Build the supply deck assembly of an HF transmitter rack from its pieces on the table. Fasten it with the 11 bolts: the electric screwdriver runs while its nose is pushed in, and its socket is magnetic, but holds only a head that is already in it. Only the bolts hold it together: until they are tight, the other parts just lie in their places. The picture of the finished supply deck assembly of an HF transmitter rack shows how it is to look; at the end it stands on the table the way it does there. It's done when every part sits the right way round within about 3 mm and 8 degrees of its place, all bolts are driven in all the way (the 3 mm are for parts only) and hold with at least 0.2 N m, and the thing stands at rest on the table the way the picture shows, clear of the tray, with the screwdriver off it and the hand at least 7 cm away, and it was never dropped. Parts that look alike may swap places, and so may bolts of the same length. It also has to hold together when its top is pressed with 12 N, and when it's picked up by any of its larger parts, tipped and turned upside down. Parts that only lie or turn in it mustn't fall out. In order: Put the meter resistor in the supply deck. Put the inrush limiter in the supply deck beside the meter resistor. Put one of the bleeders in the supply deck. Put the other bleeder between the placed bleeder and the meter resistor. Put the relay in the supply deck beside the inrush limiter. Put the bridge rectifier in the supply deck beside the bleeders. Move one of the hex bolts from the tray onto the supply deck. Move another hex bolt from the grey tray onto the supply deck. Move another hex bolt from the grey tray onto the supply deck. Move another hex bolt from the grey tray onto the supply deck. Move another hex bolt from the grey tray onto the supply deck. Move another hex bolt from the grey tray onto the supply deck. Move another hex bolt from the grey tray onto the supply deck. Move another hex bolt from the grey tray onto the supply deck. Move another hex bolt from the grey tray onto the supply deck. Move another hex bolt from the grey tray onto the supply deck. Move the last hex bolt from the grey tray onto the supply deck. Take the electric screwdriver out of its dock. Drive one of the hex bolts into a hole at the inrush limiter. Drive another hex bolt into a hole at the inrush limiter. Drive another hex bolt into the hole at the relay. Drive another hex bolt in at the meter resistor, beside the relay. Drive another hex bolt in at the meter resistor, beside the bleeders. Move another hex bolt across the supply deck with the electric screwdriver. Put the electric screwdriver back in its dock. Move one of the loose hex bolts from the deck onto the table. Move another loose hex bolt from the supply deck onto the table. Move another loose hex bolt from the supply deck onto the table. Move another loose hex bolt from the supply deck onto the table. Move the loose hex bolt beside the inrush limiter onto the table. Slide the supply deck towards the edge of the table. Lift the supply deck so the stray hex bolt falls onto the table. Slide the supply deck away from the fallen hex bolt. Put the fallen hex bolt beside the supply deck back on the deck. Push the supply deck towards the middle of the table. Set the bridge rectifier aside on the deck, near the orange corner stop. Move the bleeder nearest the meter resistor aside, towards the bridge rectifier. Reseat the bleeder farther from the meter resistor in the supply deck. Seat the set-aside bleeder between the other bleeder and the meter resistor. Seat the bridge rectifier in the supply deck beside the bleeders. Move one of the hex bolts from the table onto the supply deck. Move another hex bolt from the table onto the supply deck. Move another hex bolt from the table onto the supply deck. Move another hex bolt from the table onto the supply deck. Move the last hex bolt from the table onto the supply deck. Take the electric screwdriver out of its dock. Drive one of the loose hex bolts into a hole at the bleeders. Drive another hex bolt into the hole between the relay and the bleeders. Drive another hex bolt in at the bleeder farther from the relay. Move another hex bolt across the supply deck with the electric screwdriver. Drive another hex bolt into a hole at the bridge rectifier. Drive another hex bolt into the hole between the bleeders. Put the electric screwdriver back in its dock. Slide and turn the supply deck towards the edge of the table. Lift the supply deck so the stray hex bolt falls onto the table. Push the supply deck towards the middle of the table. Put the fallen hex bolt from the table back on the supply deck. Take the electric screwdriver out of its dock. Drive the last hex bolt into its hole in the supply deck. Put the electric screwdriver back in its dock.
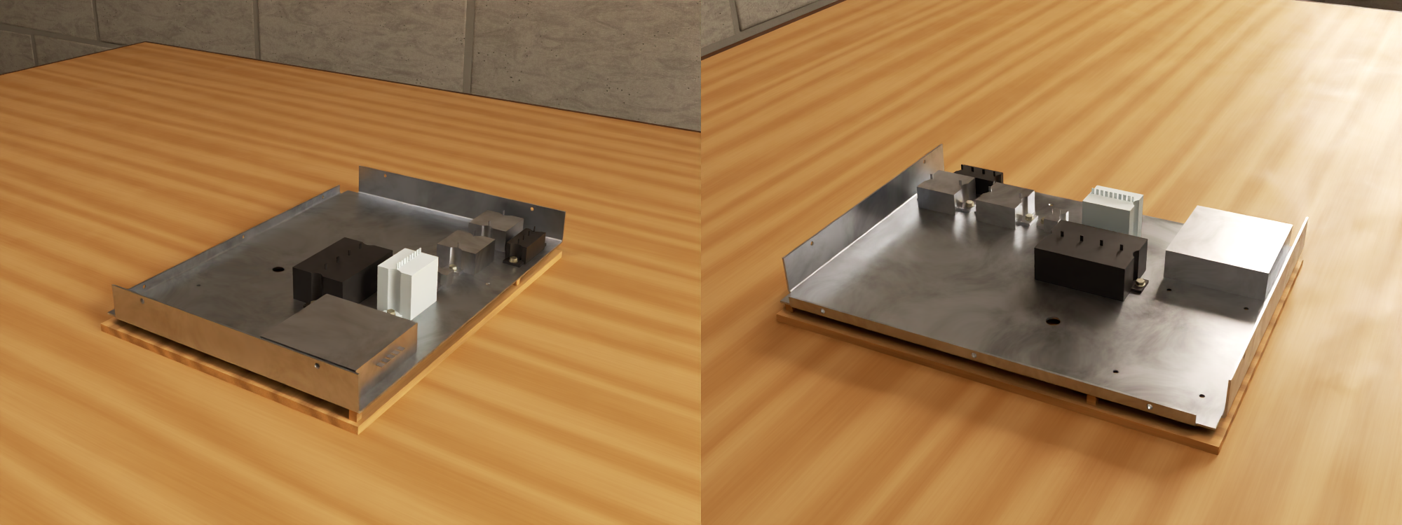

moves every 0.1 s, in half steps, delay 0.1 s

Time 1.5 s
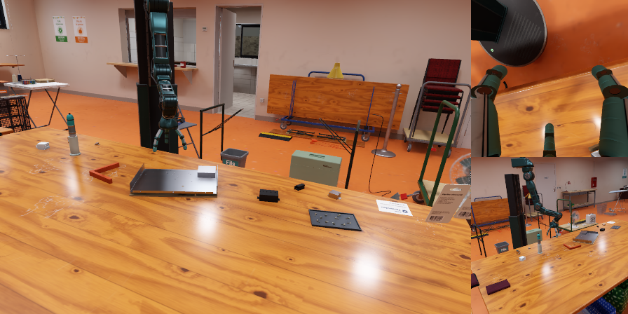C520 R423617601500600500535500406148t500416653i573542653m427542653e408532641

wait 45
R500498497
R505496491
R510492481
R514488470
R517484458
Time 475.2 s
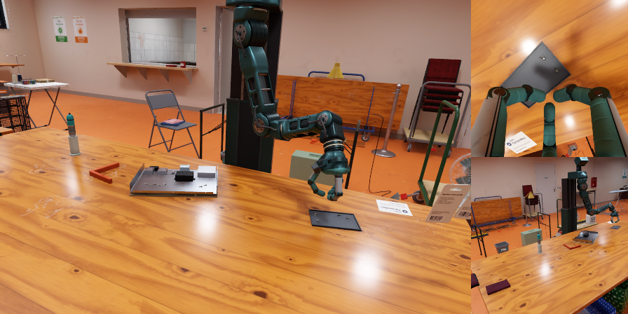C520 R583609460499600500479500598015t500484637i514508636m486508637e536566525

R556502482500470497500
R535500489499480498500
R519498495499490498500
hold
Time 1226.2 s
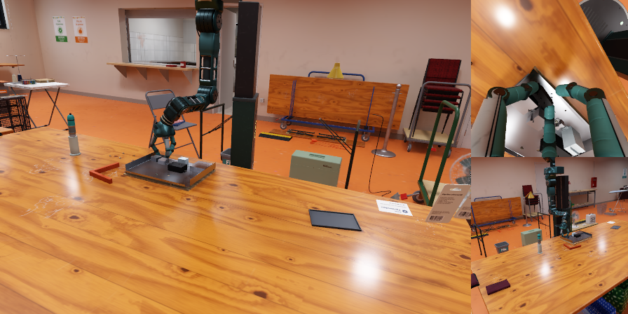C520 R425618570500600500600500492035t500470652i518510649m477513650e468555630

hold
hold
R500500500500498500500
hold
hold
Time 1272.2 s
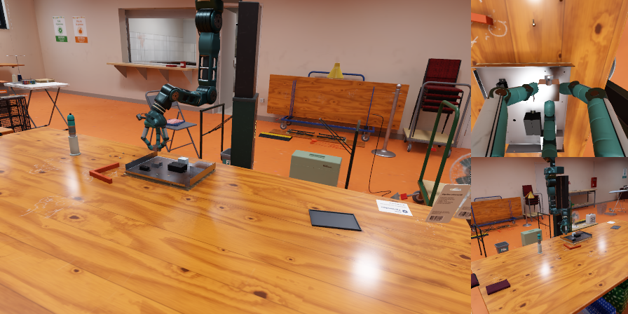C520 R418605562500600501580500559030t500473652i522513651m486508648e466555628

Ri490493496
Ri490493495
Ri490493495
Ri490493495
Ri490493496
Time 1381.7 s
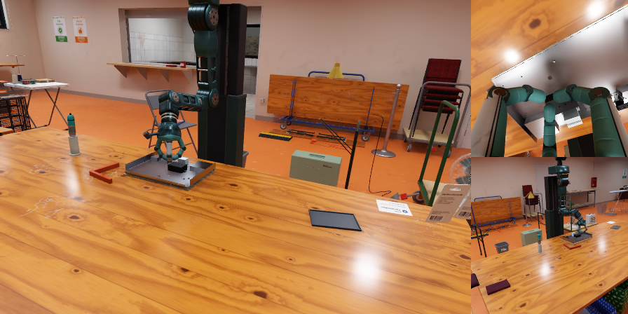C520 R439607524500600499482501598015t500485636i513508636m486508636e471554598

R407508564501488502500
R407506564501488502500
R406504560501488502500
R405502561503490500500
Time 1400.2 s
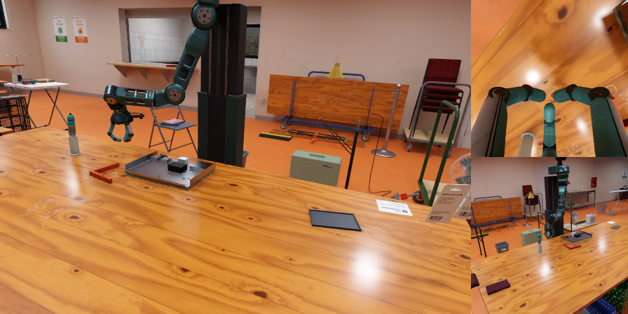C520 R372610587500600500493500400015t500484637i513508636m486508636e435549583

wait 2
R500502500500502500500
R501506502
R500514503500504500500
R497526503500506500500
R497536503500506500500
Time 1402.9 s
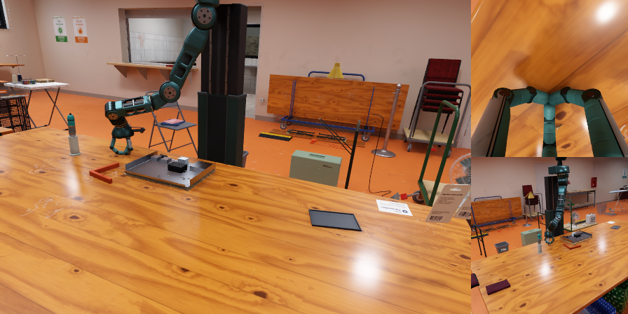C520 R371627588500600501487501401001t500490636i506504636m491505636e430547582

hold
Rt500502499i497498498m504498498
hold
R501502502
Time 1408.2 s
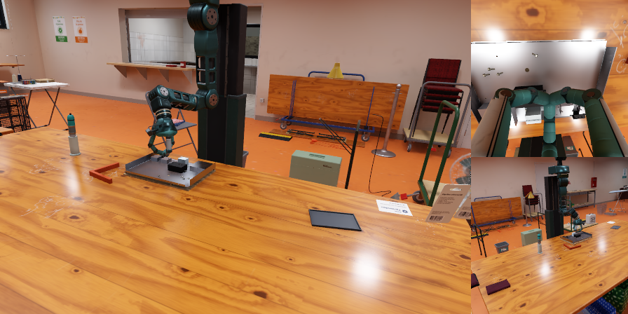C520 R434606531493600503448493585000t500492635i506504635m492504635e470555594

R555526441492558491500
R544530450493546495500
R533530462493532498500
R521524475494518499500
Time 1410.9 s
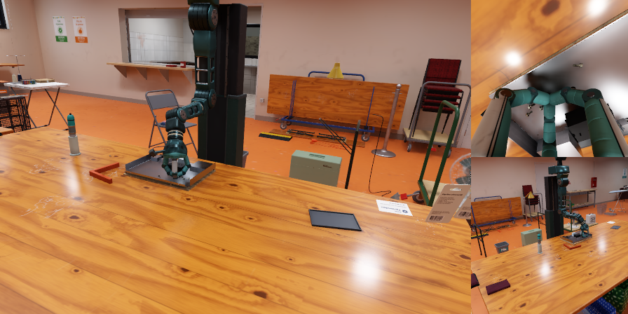C520 R448623517500600499489501599000t500492635i506504635m493504635e468555596

R500500500t500497501i503502501m498501501
Rt500492501i507504501m494504501
hold
hold
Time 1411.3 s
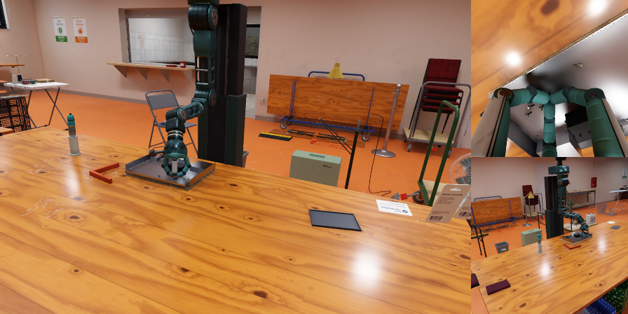C520 R448623517500600499489501599006t500489636i509505636m490506636e468555596

hold
hold
hold
hold
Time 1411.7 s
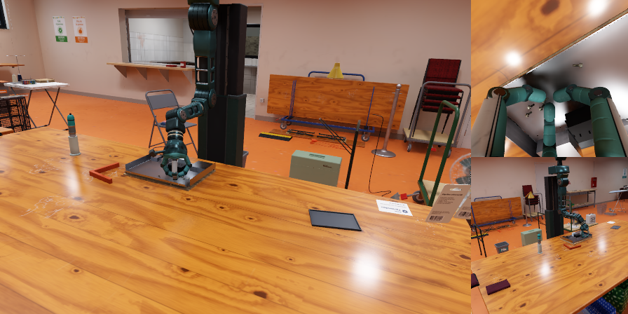C520 R448623517500600499489501599015t500484637i514508636m486508637e468555596

hold
hold
hold
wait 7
R500494500
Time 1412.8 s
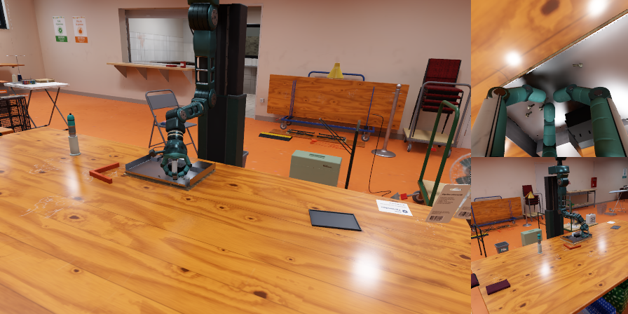C520 R448623517500600499489501599015t500484637i514508636m486508637e468555596

R500486500
R500476500
R497466500
R493454501501498502500
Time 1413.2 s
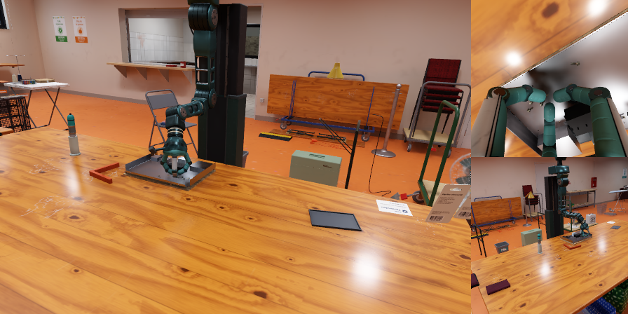C520 R448619517500600499489501599015t500484637i514508636m486508637e468555596

R488448505501494502500
R477450514504484502500
R463456528505472503500
R447466539505458506500
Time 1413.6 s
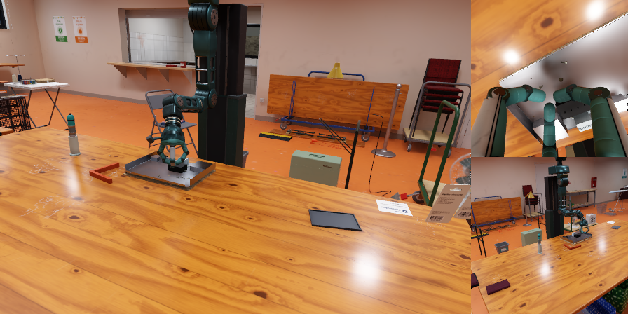C520 R444609519499600501481499598015t500484637i514508636m486508637e469555596

R436476548504448507500
R429486549505440512500
R426494549504434515500
R428498544505432519500
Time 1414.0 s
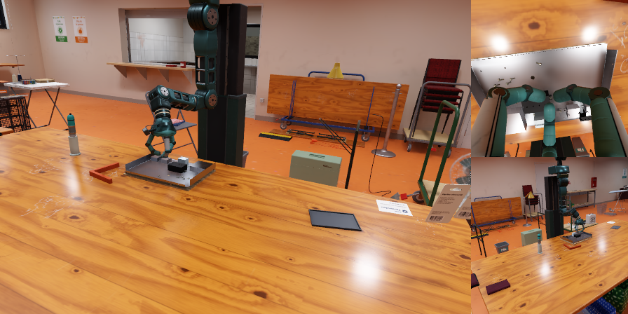C520 R431604529491600501445494583015t500484637i514508636m486508637e469555593

R431500545505434525500
R432502549505436527500
R436502551504438530500
R440504550507438533500
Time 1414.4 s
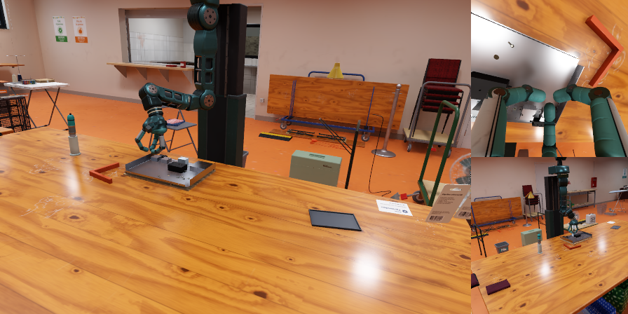C520 R416604539475597495415481549015t500484637i514508636m486508637e467555590

R445504546508438535500
R446502542511438535500
R447500536513438534500
R448502535517438530500
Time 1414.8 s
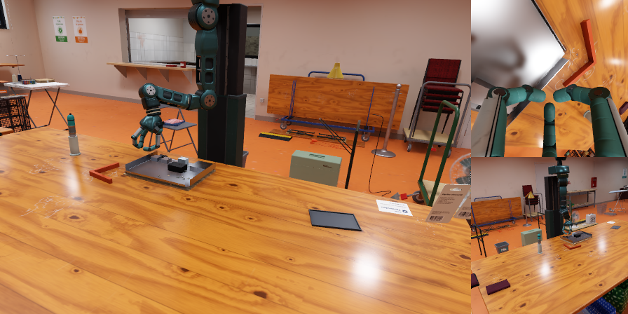C520 R404604548457589483410457507015t500484637i514508636m486508637e469555591

R450502534520438525500
R450500531524438519500
R449498529527438517500
R447500531529438510500
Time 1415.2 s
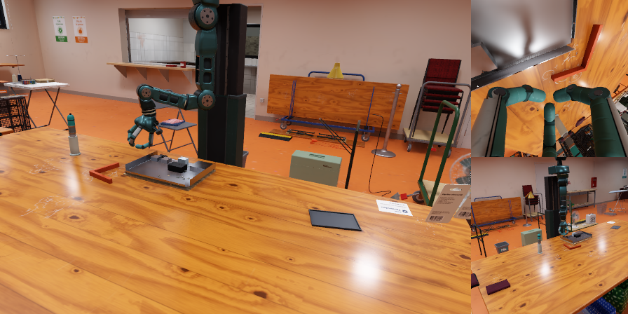C520 R393604555453584475425446461015t500484637i514508636m486508637e468555590

R447500531534438503500
R446502532536440496500
R444502533536440491500
R440504537537442485500
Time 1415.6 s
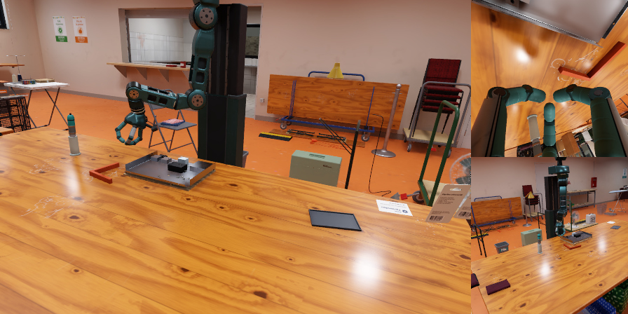C520 R382605562464590475452460422015t500484637i514508636m486508637e458555586

R438506538536444481500
R434510539533444478500
R434514537531448477500
R440514534526454478500
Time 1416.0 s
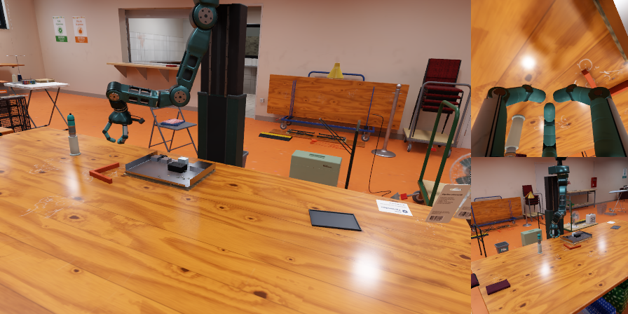C520 R369607571486598488485486402015t500484637i514508636m486508637e440551581

R452512530522462482500
R468508521514474488500
R482506513508484494500
hold
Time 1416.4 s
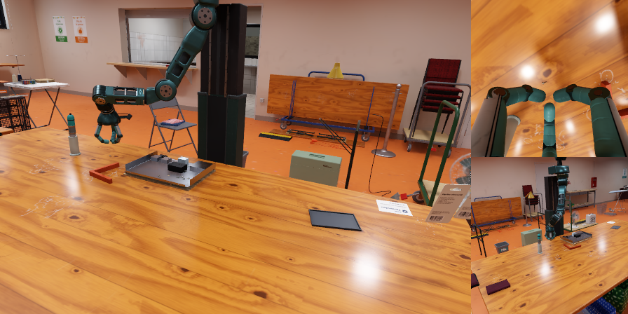C520 R361609577500600499509499400015t500484637i514508636m486508637e426545578

hold
hold
hold
hold
hold
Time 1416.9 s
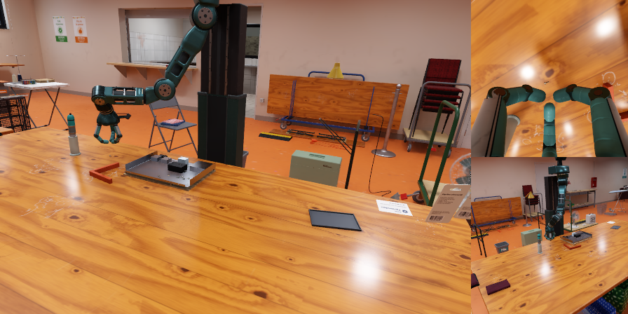C520 R360609577500600500511500401015t500484637i514508636m486508637e425544578

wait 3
R500502500
R498508501500498500500
R498518501500496500500
R500530500500494500500
R499540498500492500500
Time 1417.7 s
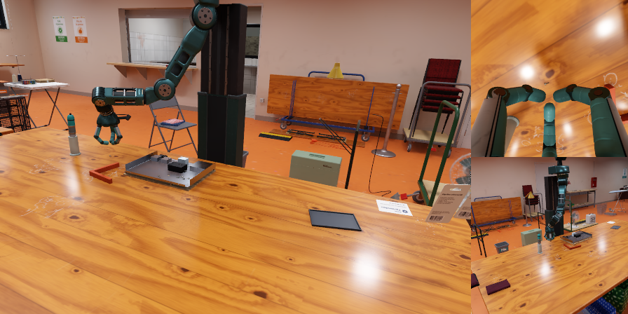C520 R360611577500600500512500401015t500484637i514508636m486508637e425544578

R499546498500490500500
R500546500501492502500
R500538500501494502500
R500530500
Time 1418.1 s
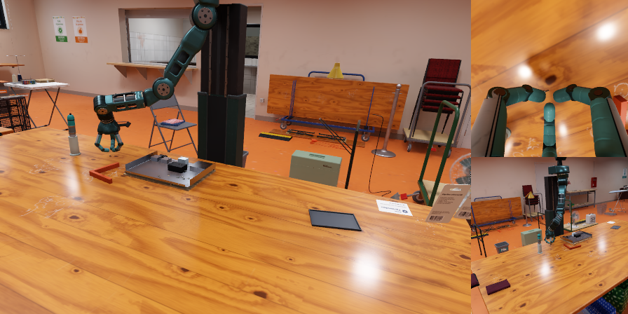C520 R360620577501600501518500402015t500484637i514508636m486508637e424543577

R500524500500498500500
R500518500
R500512500
R500510500
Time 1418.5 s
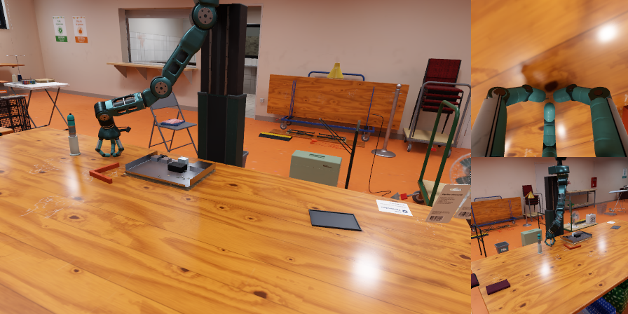C520 R360626577501600501520501402015t500484637i514508636m486508637e421542576

R502506499
Rt500505500i496498500m504498500
R503504500500498500500
Rt500505500i496498500m504498500
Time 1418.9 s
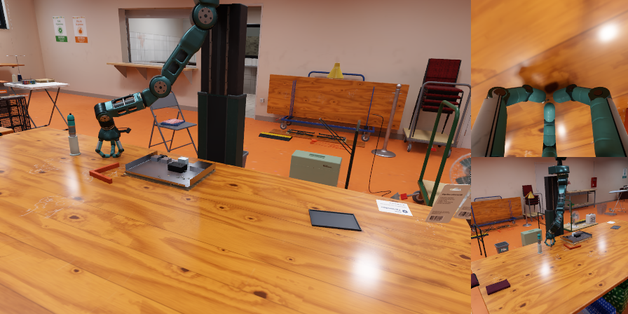C520 R360627577500600501519501402013t500485636i513507636m487507636e421541576

R501504502500498500500t500504501i496498501m504498501
R500504500499496498500t500504501i496498501m504498501
Rt500504501i496498501m504498501
R503504500500498500500t500499500i496498500m502499500
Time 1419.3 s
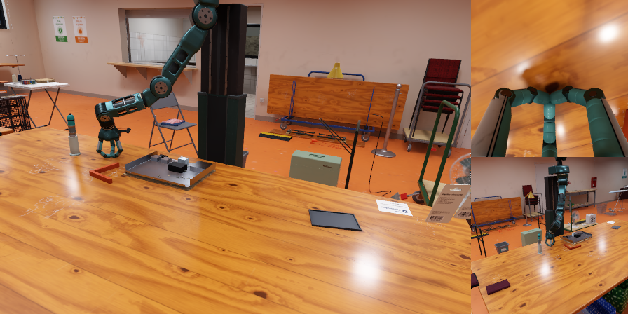C520 R360627577500600501521501402001t500492636i508505636m492505636e421541576

Rt500502498i497498497m503498497
Rt500504497i495497495m505497495
Rt500504497i496498496m504497496
Rt500503498
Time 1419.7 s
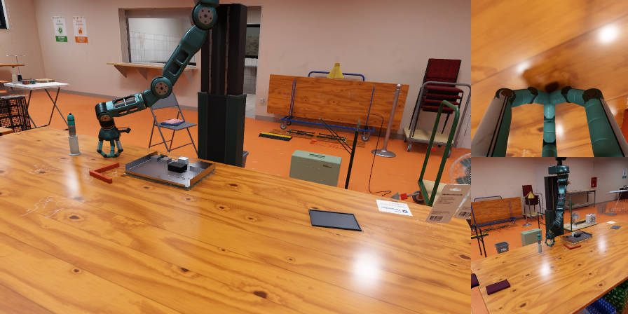C520 R360627577500600501522501403000t500492636i507504636m492504636e422542576

hold
hold
R501502502
R501500502
R503494503
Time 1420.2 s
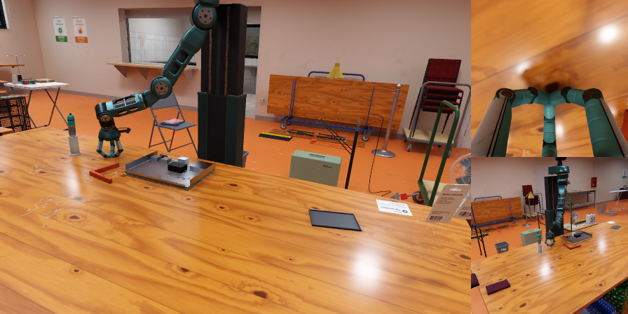C520 R360627577500600501522501403000t500492636i507504636m492504636e422542576

R504488502
R503476500
R500466500
R500456500
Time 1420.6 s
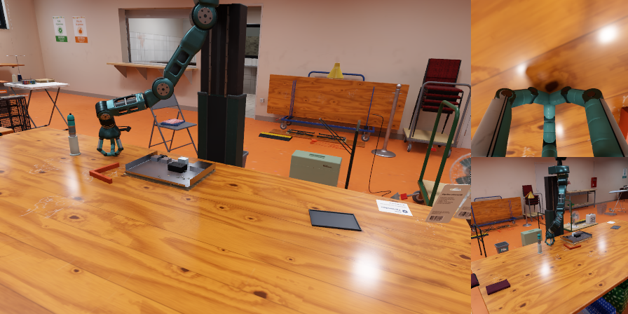C520 R360624577500600501522500403000t500492636i507504636m492504636e424543577

R499450498
R499452498
R497456500
R498468501500502497500
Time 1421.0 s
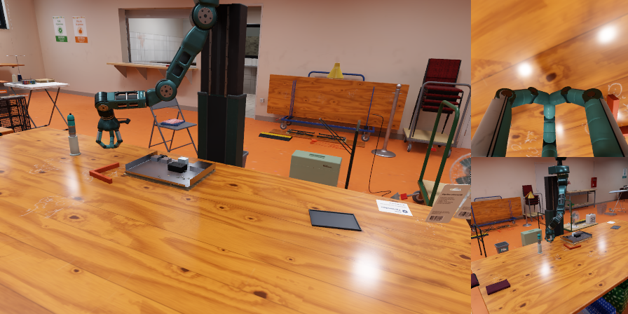C520 R360614577500600500522501403000t500492636i507504636m492504636e427545578

R500480503
R500490500
hold
hold
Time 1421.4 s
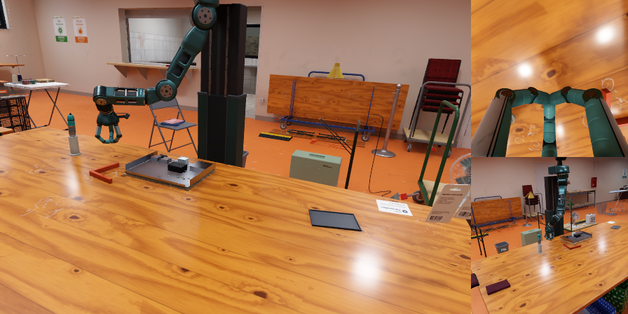C520 R360609578501600501521500402000t500492636i507504636m492504636e427545578

hold
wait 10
R503498497500504503500
R509496495497510505500
R519496489492518506500
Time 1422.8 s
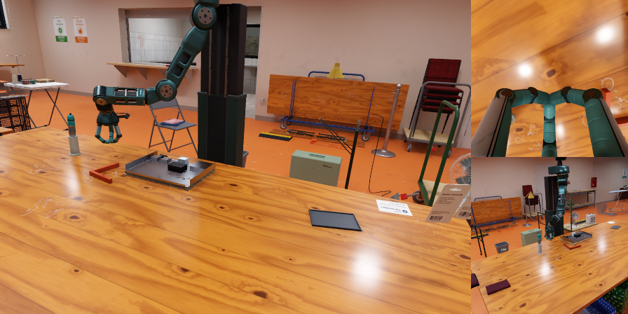C520 R360609577500600500520500402000t500492636i507504636m492504636e427545578

R532494482488530510500
R544490471483542514500
R557488465477552519500
R563490463473556520500
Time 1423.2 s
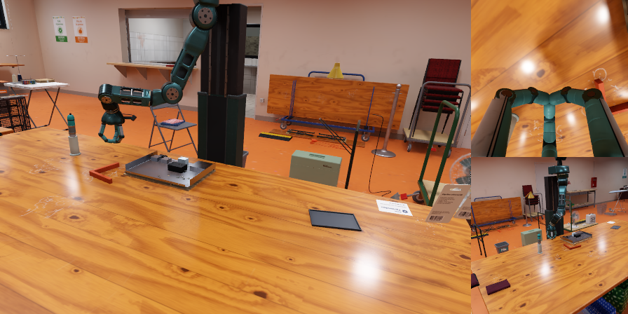C520 R366608573492599493500493400000t500492636i507504636m492504636e434548579

R563494463470558520500
R557496463466558518500
R555498462464558517500
R552498465465560511500
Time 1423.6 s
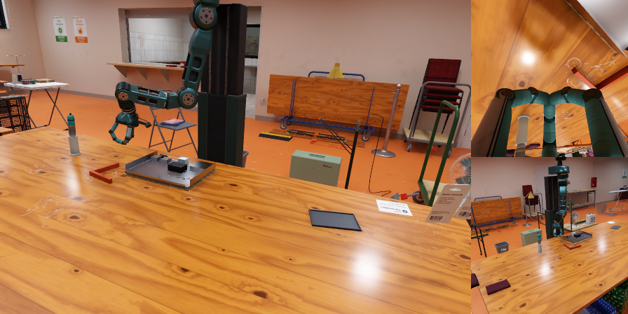C520 R378606565471593480463470412000t500492636i507504636m492504636e450554583

R550498469467562507500
R547500472467562501500
R545502470471562496500
R544502471471564490500
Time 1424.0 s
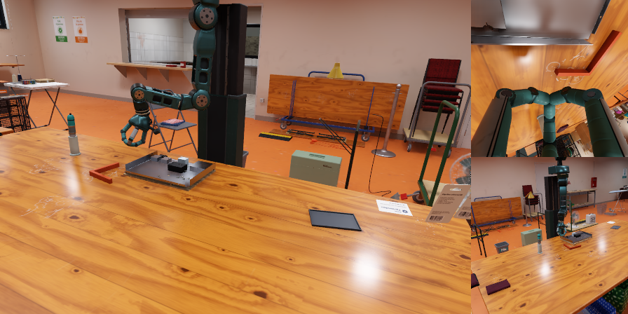C520 R389605558455586476433449446000t500492636i507504636m492504636e463555588

R542502473474564485500
R544502474478564479500
R545500473482562476500
R545500470484562472500
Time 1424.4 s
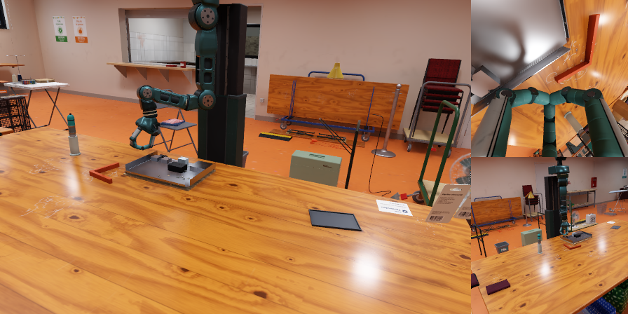C520 R398606552453586483413451492000t500492636i507504636m492504636e468555590

R547500466487562469500
R550500461490562469500
R554498458493562470500
R555498457493564470500
